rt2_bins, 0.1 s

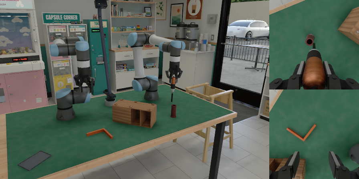R 430 -356 330, 0 0 -100, -76 -64 0, 55. L 488 316 308, 1 -1 -100, -34 -94 1, 33. Camera 1676 -737 758, -81 48 -32, 51 86 0

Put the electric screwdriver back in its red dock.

0 128 128 128 128 128 128 91 129 132 112 128 128 128 254
